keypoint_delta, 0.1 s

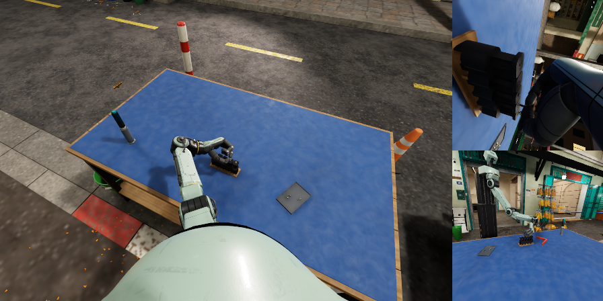R 26 778 545, 78 49 -39, 45 0 89, 0, tips 22 45 129, 25 67 130, 8 52 86, -13 49 77. Base. Camera 881, 0 79 61, 100 0 0

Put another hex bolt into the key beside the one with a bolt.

R500502499498499496502499504t500501499i500500500m500500500r500500500 B500500500
